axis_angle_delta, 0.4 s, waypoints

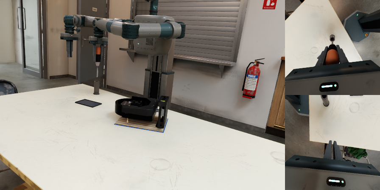R 518 -424 268, 0 0 -100, 100 0 0, 7. L 442 -192 260, -1 -1 -100, -89 45 0, 35. Base. Camera 1604 1076 475, -78 -57 -26, -60 80 8

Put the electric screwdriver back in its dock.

right position: 0.0 0.0 0.0; rotation: -0.39 0.10 0.91 0.1; gripper: 0.9
left position: -0.5 -0.8 -2.4; gripper: 2.5
base: 0.0 0.0 0.0
